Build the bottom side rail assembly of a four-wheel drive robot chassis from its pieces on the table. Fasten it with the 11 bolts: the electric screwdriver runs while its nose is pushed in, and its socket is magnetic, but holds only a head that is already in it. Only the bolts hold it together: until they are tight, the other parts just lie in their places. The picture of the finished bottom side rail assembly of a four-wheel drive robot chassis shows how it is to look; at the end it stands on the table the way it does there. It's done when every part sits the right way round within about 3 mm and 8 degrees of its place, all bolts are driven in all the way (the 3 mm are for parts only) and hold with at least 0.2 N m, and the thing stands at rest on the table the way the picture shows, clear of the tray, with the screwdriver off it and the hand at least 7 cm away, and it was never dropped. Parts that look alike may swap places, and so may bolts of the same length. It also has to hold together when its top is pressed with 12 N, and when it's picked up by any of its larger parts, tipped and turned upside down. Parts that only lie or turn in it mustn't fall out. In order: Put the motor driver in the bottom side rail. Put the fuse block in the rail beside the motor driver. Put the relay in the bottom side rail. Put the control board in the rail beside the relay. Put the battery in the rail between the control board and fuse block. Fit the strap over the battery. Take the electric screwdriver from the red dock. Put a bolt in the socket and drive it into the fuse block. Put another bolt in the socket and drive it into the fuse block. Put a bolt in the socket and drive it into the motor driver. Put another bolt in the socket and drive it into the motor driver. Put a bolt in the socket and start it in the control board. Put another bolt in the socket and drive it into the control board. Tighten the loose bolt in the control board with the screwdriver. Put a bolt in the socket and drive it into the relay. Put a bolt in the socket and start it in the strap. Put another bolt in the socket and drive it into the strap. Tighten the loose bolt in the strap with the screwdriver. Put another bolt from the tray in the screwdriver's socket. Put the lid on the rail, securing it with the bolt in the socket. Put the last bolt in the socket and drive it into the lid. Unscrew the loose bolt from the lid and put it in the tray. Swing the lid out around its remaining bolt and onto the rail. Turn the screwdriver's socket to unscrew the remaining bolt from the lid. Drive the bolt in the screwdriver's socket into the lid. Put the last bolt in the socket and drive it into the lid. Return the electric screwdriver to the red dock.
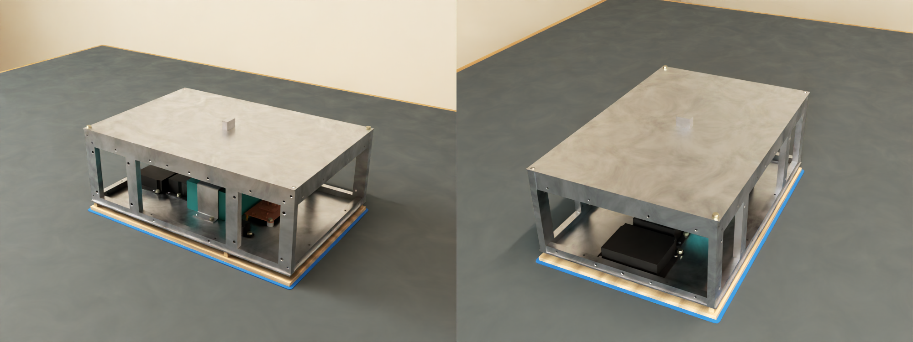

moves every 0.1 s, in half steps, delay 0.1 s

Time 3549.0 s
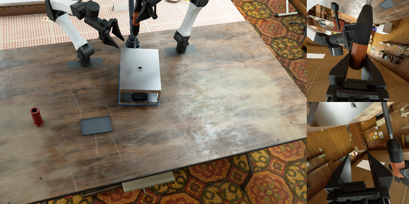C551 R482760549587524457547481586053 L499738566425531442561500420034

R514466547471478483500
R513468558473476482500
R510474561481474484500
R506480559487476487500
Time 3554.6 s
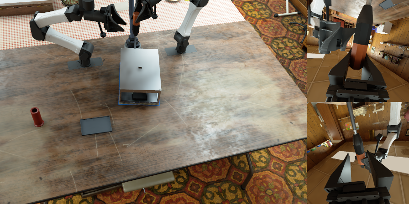C551 R485751569599498483517499599050 L499738566425531442561500421034

R514502498
R525502499499502502500
R537502498
R547502495
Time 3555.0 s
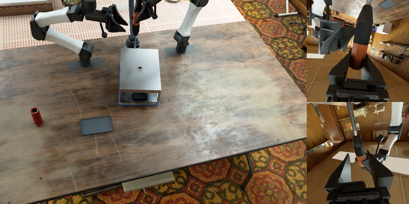C551 R487751569598499482518499598050 L499738566425531442561500421034

R548500493
R545500496
R538502497
R528502498
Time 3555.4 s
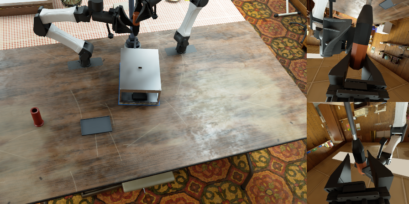C551 R496752567598499481519499598050 L499738566425531442561500421034

R518500500
hold
hold
hold
